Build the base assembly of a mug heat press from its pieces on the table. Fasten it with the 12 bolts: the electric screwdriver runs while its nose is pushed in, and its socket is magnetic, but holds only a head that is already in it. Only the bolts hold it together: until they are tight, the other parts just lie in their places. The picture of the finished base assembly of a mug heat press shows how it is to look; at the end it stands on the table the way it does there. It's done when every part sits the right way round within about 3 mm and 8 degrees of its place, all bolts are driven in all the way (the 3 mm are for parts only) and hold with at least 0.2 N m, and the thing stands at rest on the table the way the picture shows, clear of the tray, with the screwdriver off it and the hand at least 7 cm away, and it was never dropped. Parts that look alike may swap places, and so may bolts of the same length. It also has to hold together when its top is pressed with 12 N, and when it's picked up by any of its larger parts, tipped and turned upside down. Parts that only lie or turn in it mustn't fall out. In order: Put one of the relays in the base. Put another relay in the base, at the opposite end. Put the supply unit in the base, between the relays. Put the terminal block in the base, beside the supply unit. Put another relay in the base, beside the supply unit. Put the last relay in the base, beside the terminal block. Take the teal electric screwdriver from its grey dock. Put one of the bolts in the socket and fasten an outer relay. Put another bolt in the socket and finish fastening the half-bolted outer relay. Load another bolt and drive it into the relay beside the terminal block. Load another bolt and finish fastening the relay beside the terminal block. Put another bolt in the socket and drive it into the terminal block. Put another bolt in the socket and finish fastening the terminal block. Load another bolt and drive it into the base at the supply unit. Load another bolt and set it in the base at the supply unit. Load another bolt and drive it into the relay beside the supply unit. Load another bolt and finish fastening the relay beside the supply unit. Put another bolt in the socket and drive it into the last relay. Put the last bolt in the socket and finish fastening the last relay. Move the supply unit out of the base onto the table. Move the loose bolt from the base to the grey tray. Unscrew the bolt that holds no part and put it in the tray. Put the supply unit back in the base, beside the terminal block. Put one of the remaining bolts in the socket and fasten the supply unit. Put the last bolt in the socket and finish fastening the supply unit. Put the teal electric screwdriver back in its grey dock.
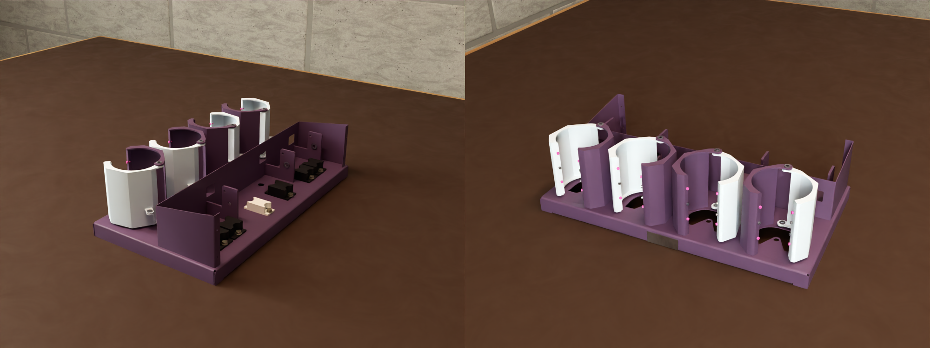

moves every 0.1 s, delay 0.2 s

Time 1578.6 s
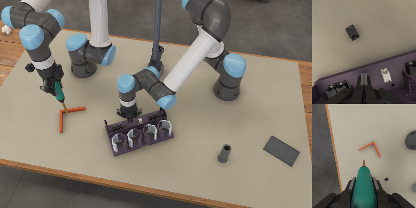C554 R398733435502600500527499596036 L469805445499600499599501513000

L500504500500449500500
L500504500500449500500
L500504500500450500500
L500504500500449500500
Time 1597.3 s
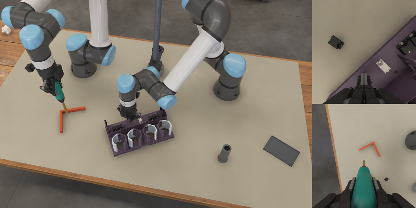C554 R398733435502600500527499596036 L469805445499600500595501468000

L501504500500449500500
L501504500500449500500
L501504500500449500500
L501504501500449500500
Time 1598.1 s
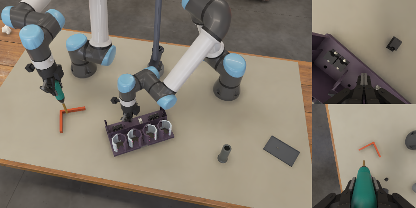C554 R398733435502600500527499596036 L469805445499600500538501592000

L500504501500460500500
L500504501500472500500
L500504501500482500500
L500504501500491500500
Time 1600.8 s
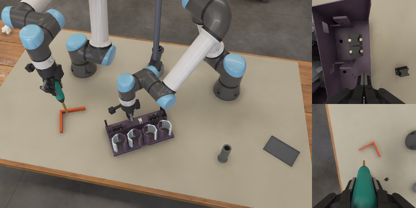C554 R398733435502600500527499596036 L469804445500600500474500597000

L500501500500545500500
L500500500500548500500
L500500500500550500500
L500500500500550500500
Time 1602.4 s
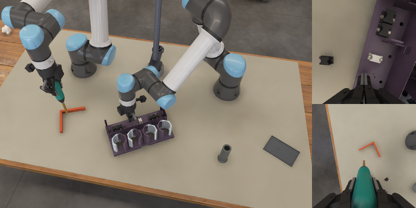C554 R398733435502600500527499596036 L469804445500600500550500414000

L500500500500549500500
L500500500500550500500
L500500500500550500500
L500500500500550500500
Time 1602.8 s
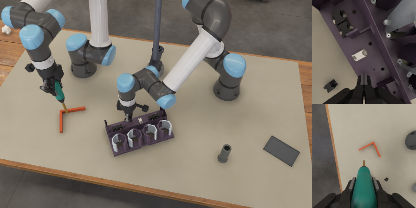C554 R398733435502600500527499596036 L469804445500600500478500402000

L500500500500550500500
L500500500500550500500
L500500500500550500500
L500500500500550500500
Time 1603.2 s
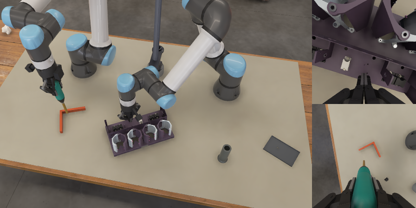C554 R398733435502600500527499596036 L469804445500600500417500445000

L500500500500550500500
L500500500500548500500
L500500500500545500500
L500500500500538500500
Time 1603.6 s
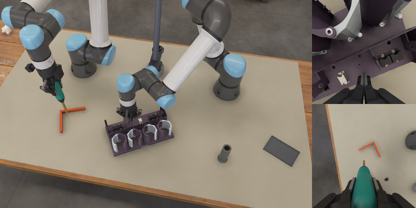C554 R398733435502600500527499596036 L469804445500600500401500516000

L500500500500526500500
L500500500500516500500
L500501500500507500500
L500503500
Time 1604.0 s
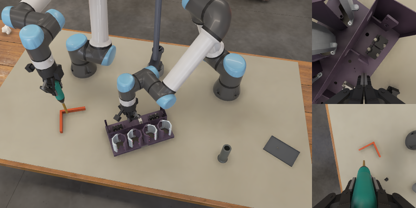C554 R398733435502600500527499596036 L469804445500600499421500561000

L500503500
L500502500
L500503500
L500504500500498500500
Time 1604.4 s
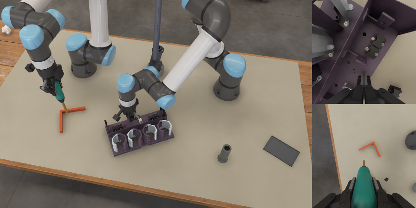C554 R398733435502600500527499596036 L469804445500600499423500564000

L500504500500492500500
L500504500500482500500
L501504500500471500500
L501504500500461500500
L500504500500454500500
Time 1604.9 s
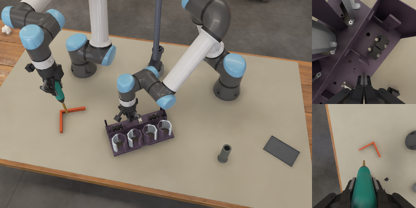C554 R398733435502600500527499596036 L469805445500600499415500553000

L500504500500451500500
L500504500500450500500
L500504500500449500500
L500504500500449500500
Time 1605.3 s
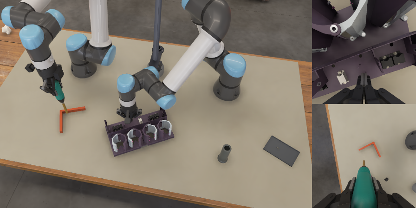C554 R398733435502600500527499596036 L469805445500600499400500492000

L500504500500449500500
L500504500500450500500
L500504500500450500500
L500504500500449500500
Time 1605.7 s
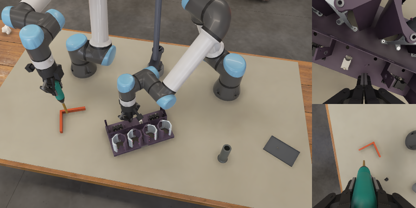C554 R398733435502600500527499596036 L469804445500600500434499425000

L500504500500449500500
L500504500500449500500
L501504500500449500500
L501504500500449500500
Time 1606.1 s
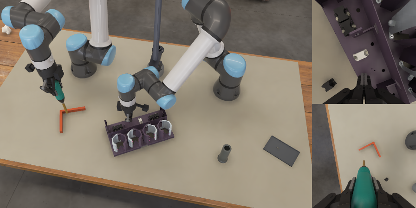C554 R398733435502600500527499596036 L469804445500600500502500400000

L500504500501450500500
L500504500501450500500
L501504500500449500500
L501504500500449500500
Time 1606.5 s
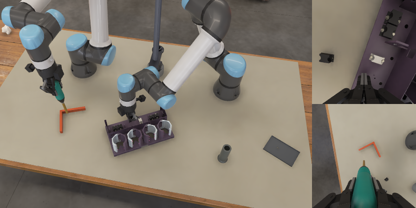C554 R398733435502600500527499596036 L469804445499600500570500429000

L501504500500449500500
L501504500500450499500
L501504500500450499500
L501504500500449500500
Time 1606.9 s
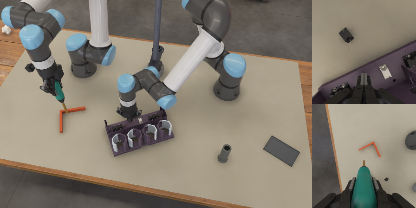C554 R398733435502600500527499596036 L469804445499600500600501497000

L501504500500449500500
L501504500501449500500
L501504500501449500500
L501504500500450500500
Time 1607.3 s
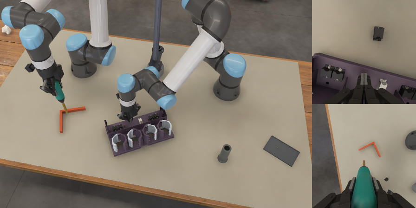C554 R398733435502600500527499596036 L469804445499600499575501566000

L500504500500451499500
L500504500500454499500
L500504500500461500500
L500504501500472500500
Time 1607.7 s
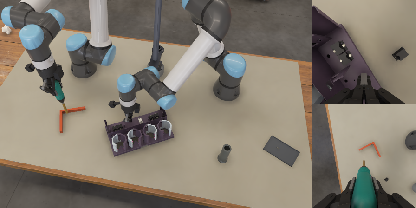C554 R398733435502600500527499596036 L469804445499600500510500600000

L500504501500483500500
hold
hold
L500504500500499500500
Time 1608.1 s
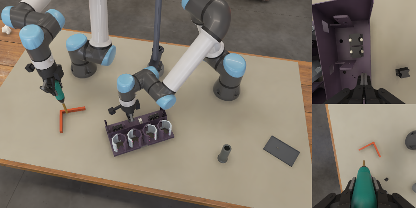C554 R398733435502600500527499596036 L469804445500600500468500595000

hold
hold
hold
hold
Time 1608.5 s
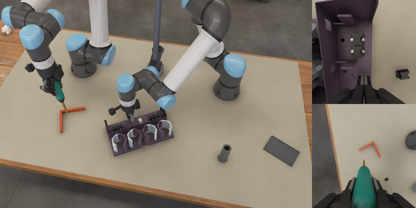C554 R398733435502600500527499596036 L469804445500600499466500594000

L500503500
L500501500
L500500500
L500498500500501500500
hold
L500498500
hold
L500500500
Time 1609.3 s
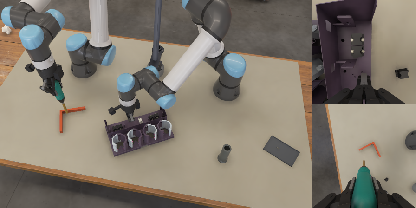C554 R398733435502600500527499596036 L469804445500600499466500594000

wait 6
L500500500500503500500
L500499500500509500500
L500499500500519500500
L500499500500530500500
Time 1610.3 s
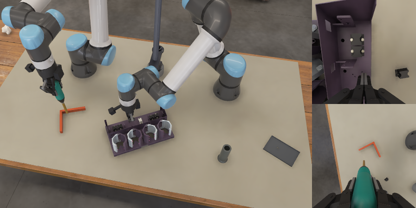C554 R398733435502600500527499596036 L469804445500600499468500595000

L500500500500539500500
L500500500500546500500
L500500500500549500500
L500500500500549500500
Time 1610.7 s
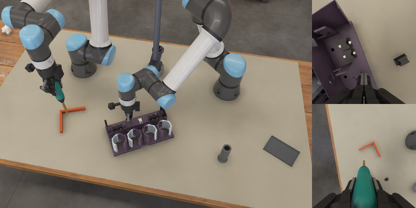C554 R398733435502600500527499596036 L469804445500600499509501600000

L500500500500550500500
L500500500500550500500
L500500500500550500500
L500500500500549500500
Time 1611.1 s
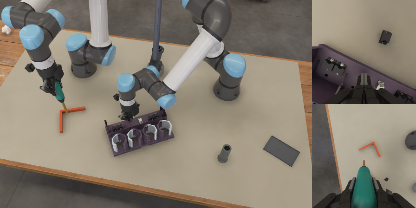C554 R398733435502600500527499596036 L469804445499600499574501567000

L500500500500550500500
L500500500500550500500
L500500500500549499500
L500500500500549499500
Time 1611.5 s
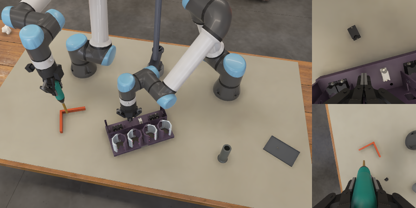C554 R398733435502600500527499596036 L469804445499600500600501497000

L500500500500550500500
L500500500500550500500
L500500500500550500500
L500500500500549500500
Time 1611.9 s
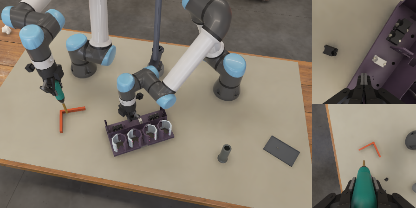C554 R398733435502600500527499596036 L469804445500600500571500430000

L500500500500550500500
L500500500500550500500
L500500500500550500500
L500500500500549500500
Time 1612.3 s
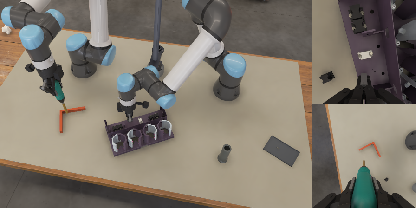C554 R398733435502600500527499596036 L469804445500600500504500400000

L500500500500549500500
L500500500500550500500
L500500500500550500500
L500500500500550500500
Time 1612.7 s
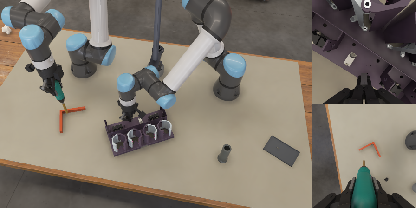C554 R398733435502600500527499596036 L469804445500600500434500424000

L500500500500550500500
L500500500500550500500
L500500500500548500500
L500500500500544500500
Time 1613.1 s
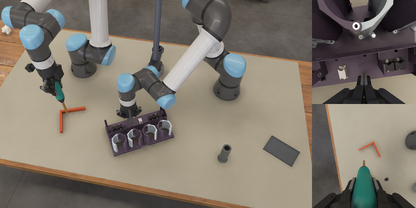C554 R398733435502600500527499596036 L469804445500600500401500490000

L500500500500537500500
L500501500500526500500
L500501500500514500500
L500502500500506500500
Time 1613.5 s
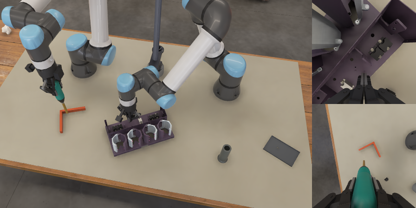C554 R398733435502600500527499596036 L469804445500600500415500553000

L500502500
L500503500
L500503500
L501504500
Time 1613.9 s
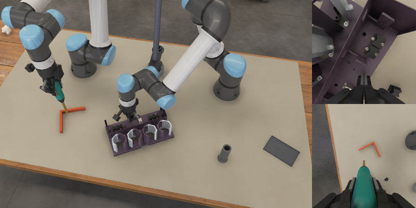C554 R398733435502600500527499596036 L469804445500600500423500564000

L501504500500497500500
L501504500500491500500
L500504500500481500500
L500504500500470500500
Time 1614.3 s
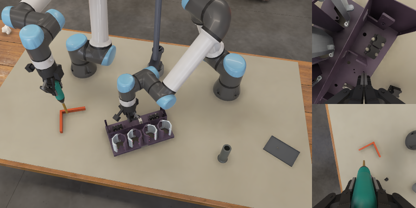C554 R398733435502600500527499596036 L469804445500600499422500563000

L500504500500460500500
L500504500500453500500
L500504500500450500500
L500504500500449500500
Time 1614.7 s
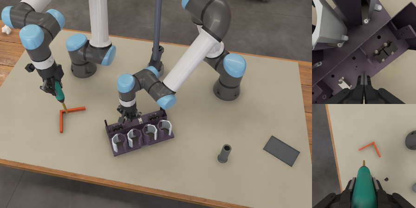C554 R398733435502600500527499596036 L469804445500600499403500526000

L500504500500449500500
L500504500500449500500
L500504500500450500500
L500504500500450500500
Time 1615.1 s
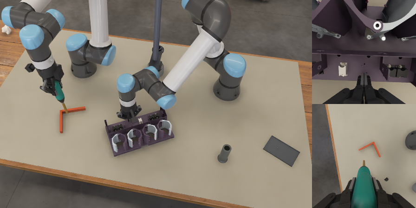C554 R398733435502600500527499596036 L469804445500600499412499453000

L500504500500450500500
L500504500500449500500
L500504500500449500500
L500504500500449500500
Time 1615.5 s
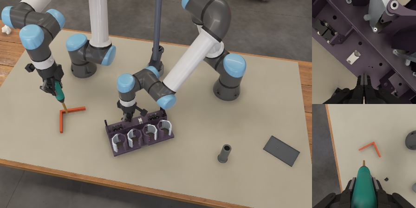C554 R398733435502600500527499596036 L469804445500600499467499405000

L500504500500449500500
L500504500500449500500
L500504500500450500500
L500504500500449500500
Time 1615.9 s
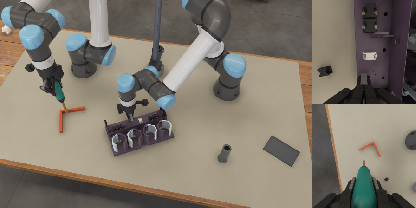C554 R398733435502600500527499596036 L469804445500600499541500409000

L500504500500449500500
L500504500500449500500
L500504500500449500500
L500504500500450500500
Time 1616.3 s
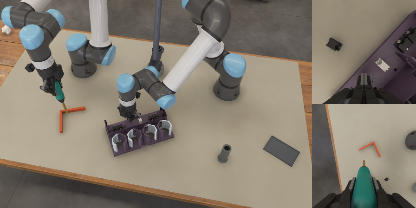C554 R398733435502600500527499596036 L469804445500600500592500462000

L501504500500449500500
L501504500500449500500
L501504500500449500500
L501504500500450500500
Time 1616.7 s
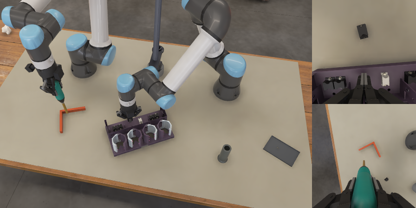C554 R398733435502600500527499596036 L469804445500600500594500535000

L501504500500449500500
L501504500500449500500
L501504500500450500500
L501504500500455500500
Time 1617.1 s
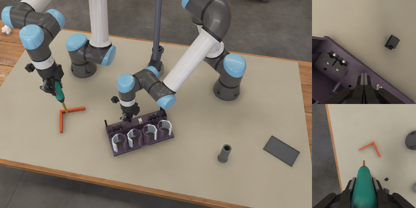C554 R398733435502600500527499596036 L469804445499600500544501590000

L501504500500462500500
L501504500500473499500
L500504500500484499500
L500504501500493500500
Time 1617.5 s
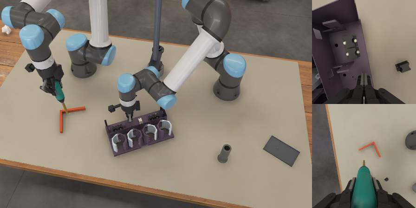C554 R398733435502600500527499596036 L469804445499600499480500598000

hold
L501504500
hold
hold
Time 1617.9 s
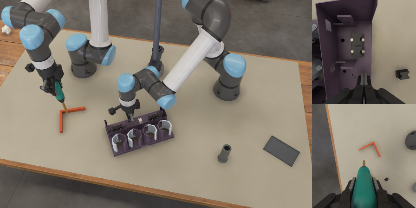C554 R398733435502600500527499596036 L469804445499600499466501594000

hold
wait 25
L501503501
L501501501
L500500500
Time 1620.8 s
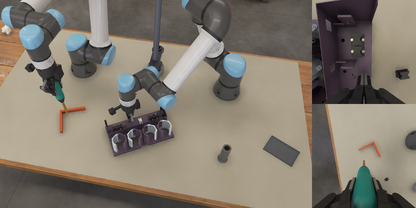C554 R398733435502600500527499596036 L469804445499600499466500594000

L500498500
hold
L500498500
hold
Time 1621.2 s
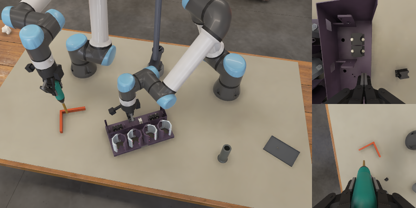C554 R398733435502600500527499596036 L469804445499600499466500594000

L500500500
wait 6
L500500500500504500500
L500499500500510500500
L500499500500520500500
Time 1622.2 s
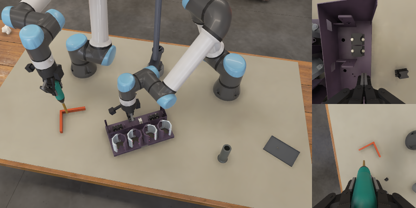C554 R398733435502600500527499596036 L469804445499600499466500594000

L500499500500531500500
L500500500500540500500
L500500500500546500500
L500500500500549500500
